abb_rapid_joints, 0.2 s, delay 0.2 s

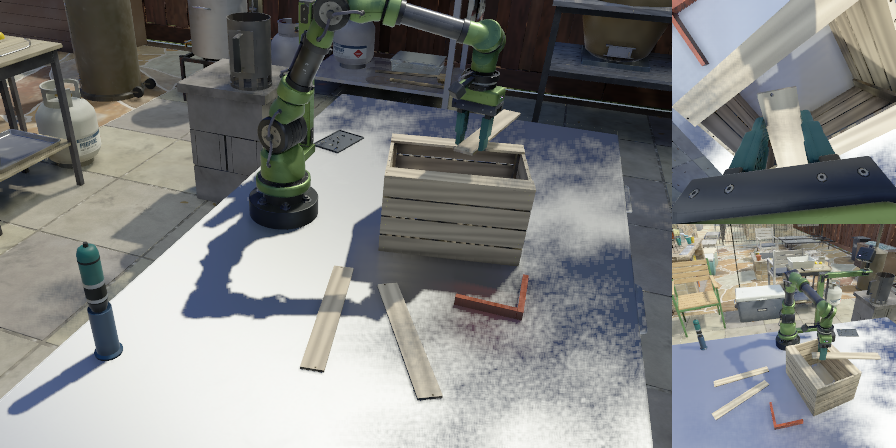R joints 12 18 25 86 -35 92 -90, 421 57 242, 0 0 -100, -97 23 0, 42. Camera 542 -1176 745, -28 81 -51, 94 34 3
MoveAbsJ [11.8,18.3,25.1,86.4,-35.3,92.1,-90.0], vmax, fine, tool0;
g_MoveTo 41.7;

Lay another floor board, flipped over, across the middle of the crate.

MoveAbsJ [11.7,7.0,22.0,99.9,-28.3,87.9,-62.5], vmax, fine, tool0;
g_MoveTo 31.7;
